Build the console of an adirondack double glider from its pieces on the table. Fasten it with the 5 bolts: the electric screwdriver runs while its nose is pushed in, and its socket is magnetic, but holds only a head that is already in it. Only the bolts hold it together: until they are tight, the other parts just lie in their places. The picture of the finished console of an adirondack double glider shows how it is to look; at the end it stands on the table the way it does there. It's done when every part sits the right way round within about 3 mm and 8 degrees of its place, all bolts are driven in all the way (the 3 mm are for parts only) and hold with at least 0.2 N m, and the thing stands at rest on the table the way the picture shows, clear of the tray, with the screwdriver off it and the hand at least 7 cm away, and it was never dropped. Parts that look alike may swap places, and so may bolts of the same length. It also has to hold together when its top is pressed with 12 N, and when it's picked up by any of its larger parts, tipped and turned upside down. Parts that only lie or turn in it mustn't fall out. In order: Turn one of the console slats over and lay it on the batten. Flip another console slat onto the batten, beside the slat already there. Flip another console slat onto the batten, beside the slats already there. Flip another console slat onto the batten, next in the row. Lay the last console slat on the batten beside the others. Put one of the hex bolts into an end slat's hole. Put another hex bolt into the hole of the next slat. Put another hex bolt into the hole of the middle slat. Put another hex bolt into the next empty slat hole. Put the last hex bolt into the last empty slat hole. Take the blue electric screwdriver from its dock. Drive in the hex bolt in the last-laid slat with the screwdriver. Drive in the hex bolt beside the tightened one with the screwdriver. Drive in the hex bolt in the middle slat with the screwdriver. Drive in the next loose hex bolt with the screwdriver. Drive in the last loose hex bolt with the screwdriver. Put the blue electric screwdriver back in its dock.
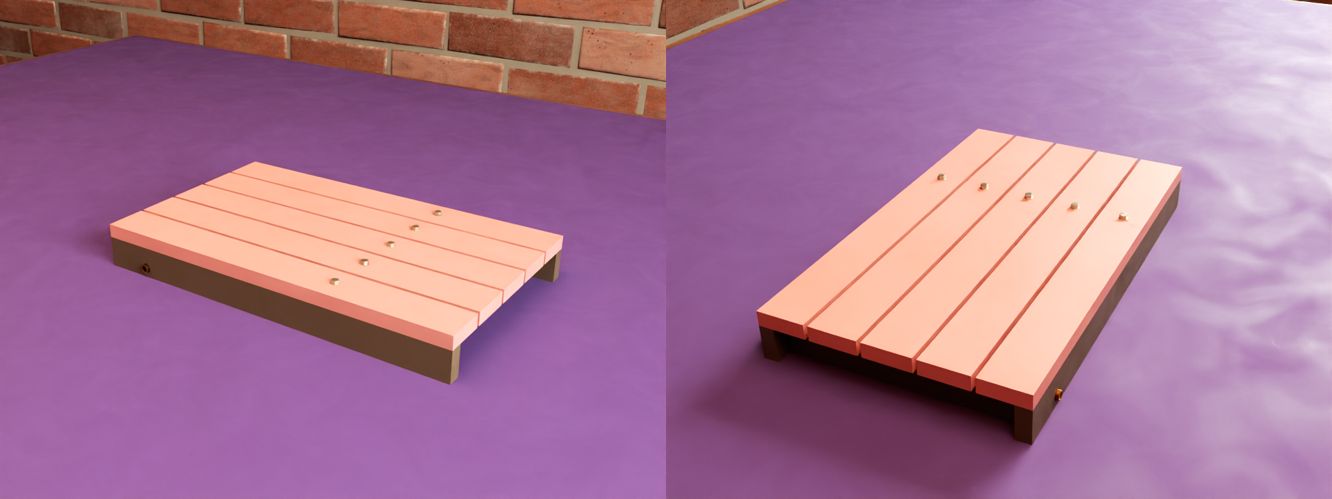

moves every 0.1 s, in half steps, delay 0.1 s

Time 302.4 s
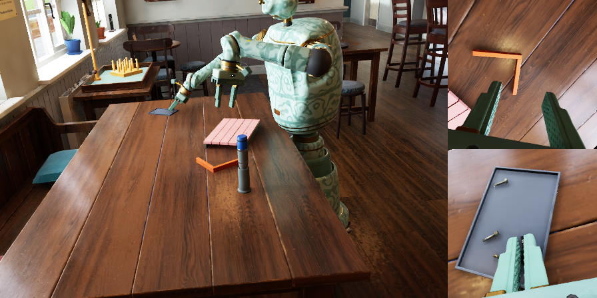C523 R410666802432573501500500600006e508597828 L492604597480598493414479453047e569564575

R512450481495500496500
R532454454487502488500
R550464430482506481500
R560474417480508477500
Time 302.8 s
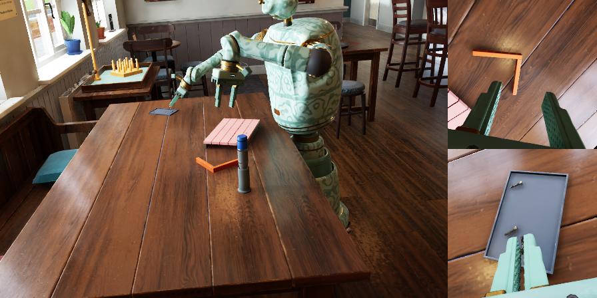C523 R414657796436577497502505600006e509592831 L492604597480598493414479453047e569564575

R564482408479508474500
R564482405478508473500
R567482405478508473500
R567484405479508472500
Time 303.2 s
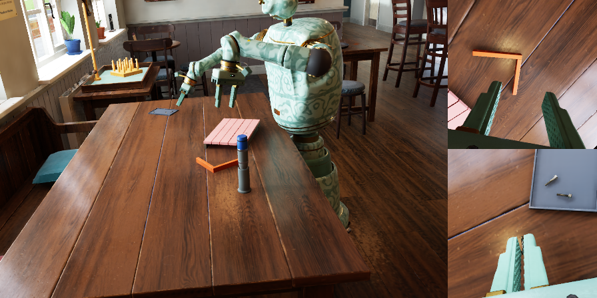C523 R427653777450586488510519598006e509590831 L492604597480598493414479453047e569564575

R568486406482510471500
R568486406482510471500
R568488406482510471500
R567490405483510470500
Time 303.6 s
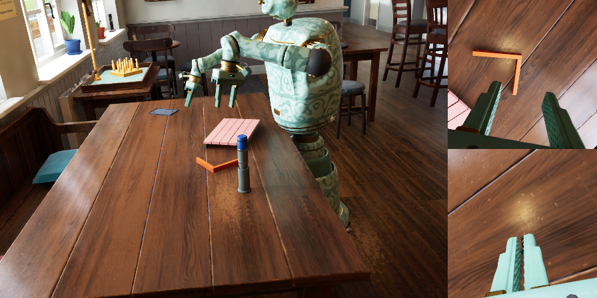C523 R443649755468592478524530592006e503594826 L492604597480598493414479453047e569564575

R566492407485512471500
R568492406486512469500
R570494407486510469500
R567498408486510469500
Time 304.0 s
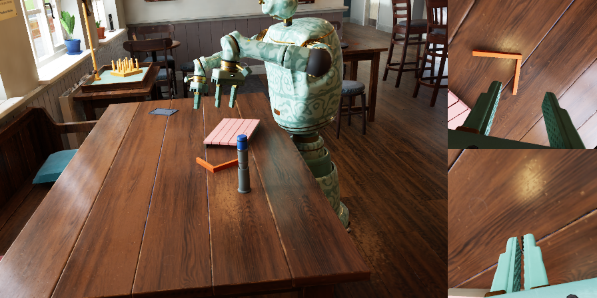C523 R455648738484594471537533587006e498599820 L492604597480598493414479453047e569564575

R566500407489512469500
R566498407490512467500
R567500408491510468500
R569502409491510468500
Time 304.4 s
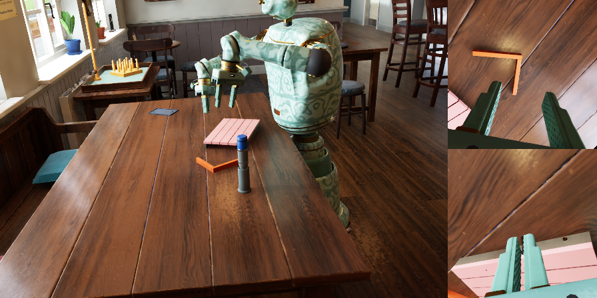C523 R469648719503593464551529581006e491605808 L492604597480598493414479453047e569564575

R568502411491510468500
R568502411491510468500
R566504409494510468500
R566504409494510468500
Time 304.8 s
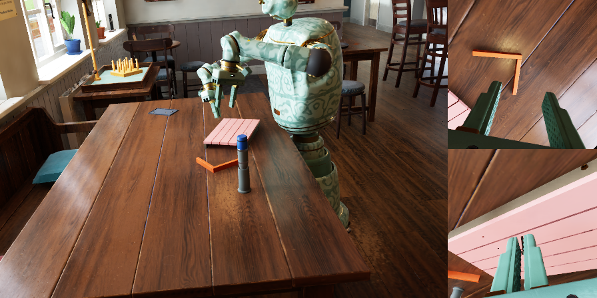C523 R484649699522588458563520575006e485611794 L492604597480598493414479453047e569564575

R565506411495510466500
R565506411497510468500
R555506424498508473500
R542504444497506480500
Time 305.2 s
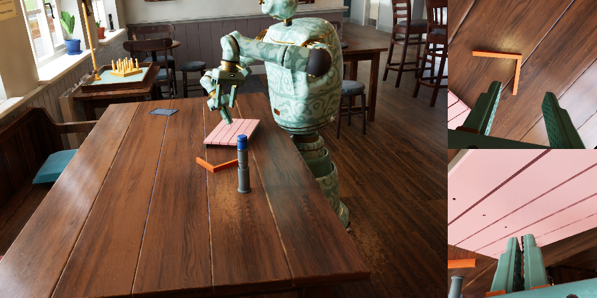C523 R497651680539580455571505570006e484617778 L492604597480598493414479453047e569564575

R524502468497502488500
R510500487
hold
hold
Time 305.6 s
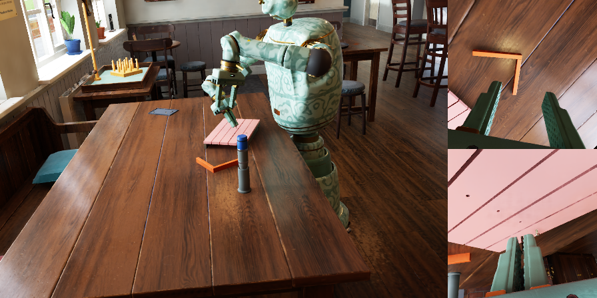C523 R502651674544576453572501569006e485620771 L492604597480598493414479453047e569564575

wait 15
R504506498
R509516492501502498500
R513522490
R509522492
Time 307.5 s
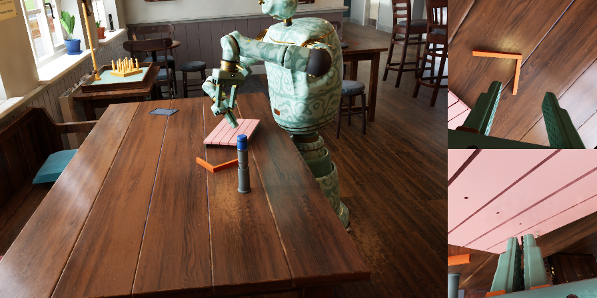C523 R502653674544576453572500569006e485621770 L492604597480598493414479453047e569564575

R505516496
hold
hold
hold
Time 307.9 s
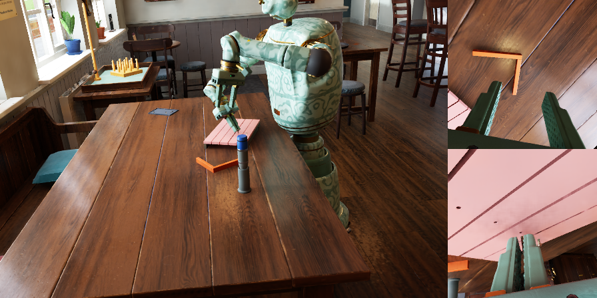C523 R504656672544576453573500569006e487623769 L492604597480598493414479453047e569564575

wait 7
R500502500
hold
R500504503
R500504503
R502504501
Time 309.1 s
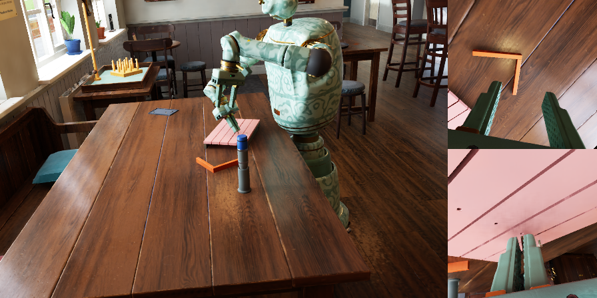C523 R503657673544576453573500569006e487623770 L492604597480598493414479453047e569564575

R500504500
R500504500
R500504500
hold
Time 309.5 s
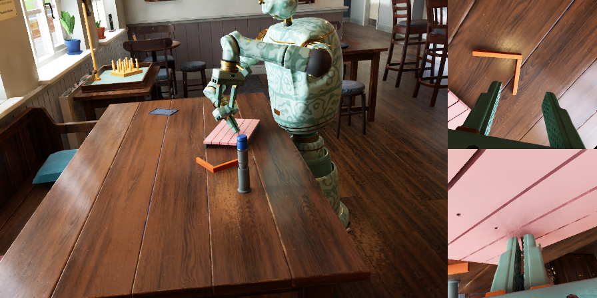C523 R503658673544576453573500569006e487623770 L492604597480598493414479453047e569564575

hold
R502500501
hold
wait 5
R500498500500500500514
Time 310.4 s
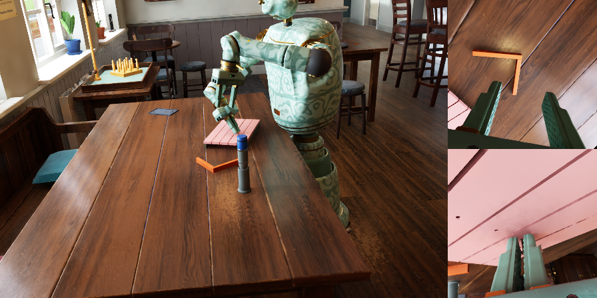C523 R503658673544576453573500569006e487623770 L492604597480598493414479453047e569564575

R500498500500500500510
hold
R502500501
hold
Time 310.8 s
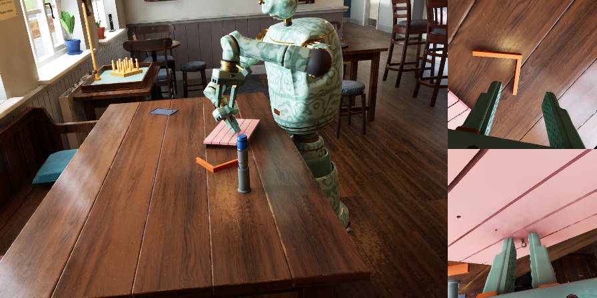C523 R503658673544576453573500569016e487623770 L492604597480598493414479453047e569564575

hold
hold
hold
hold
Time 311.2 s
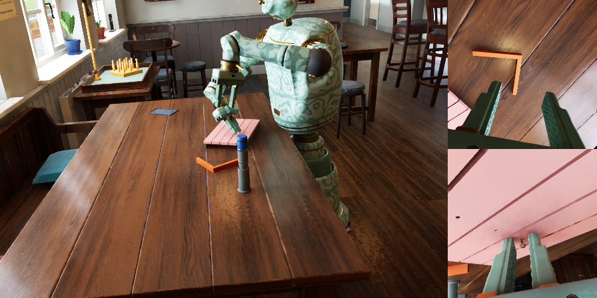C523 R503658673544576453573500569016e487623770 L492604597480598493414479453047e569564575

hold
hold
hold
hold
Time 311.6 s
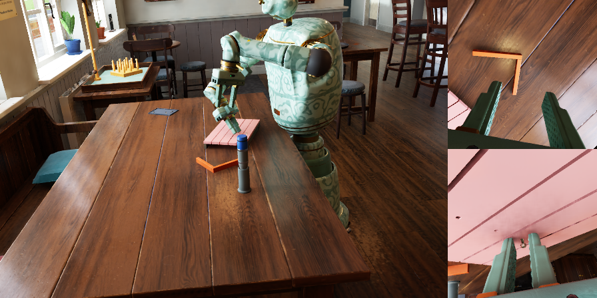C523 R503658673544576453573500569016e487623770 L492604597480598493414479453047e569564575

hold
hold
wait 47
R499488502
R498468503
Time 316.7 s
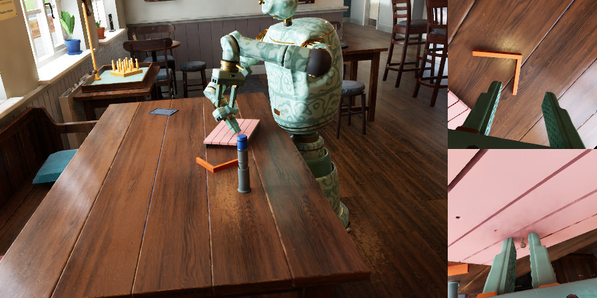C523 R503658673544576453573500569016e487623770 L492604597480598493414479453047e569564575

R494458515502508497504
R488458536509524492500
R483472555515538486500
R483486565518546483500
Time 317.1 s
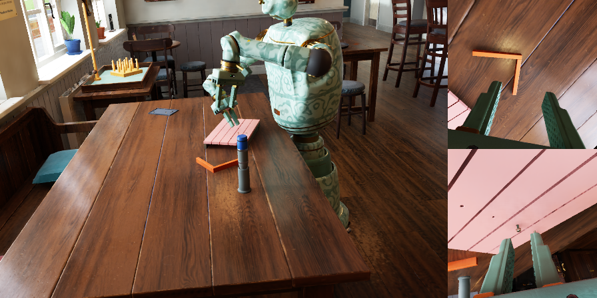C523 R501650678541577451580494559020e485619774 L492604597480598493414479453047e569564575

R484498568518552479500
R483504570518554479500
R481504568518552479500e522484574
R480504570518552479500
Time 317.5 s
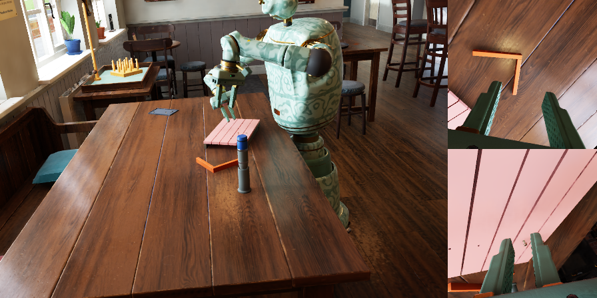C523 R497650692533578447594476523020e486615790 L492604597480598493414479453047e569564575

R480504570517552478505
R478504569514554478500
R477502568514554478500
R477502568512554477500
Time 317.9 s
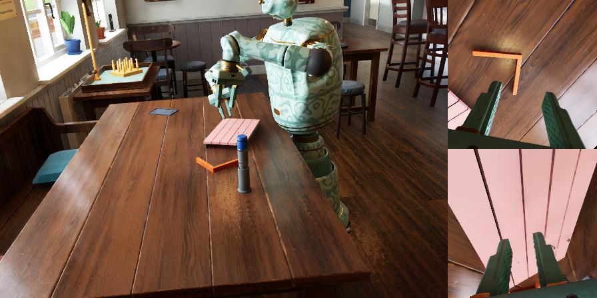C523 R493651707524580445590461483025e492610806 L492604597480598493414479453047e569564575

R475502566510554477500
R472502567508554476500
R469502567508554476500
R468504566507554475500
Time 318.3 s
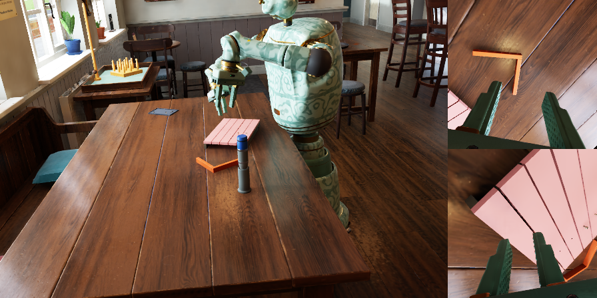C523 R487651721516581443568449447025e500602820 L492604597480598493414479453047e569564575

R467504563505554476505
R465502563504554475500
R462502564501554476500
R460502563501554476500
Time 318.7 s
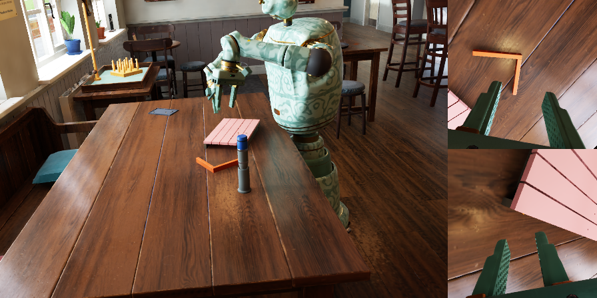C523 R480652735507580441531442425030e507593829 L492604597480598493414479453047e569564575

R457502563499554474500
R457500563498554476500
R454500561497554475500
R453500559495552474500
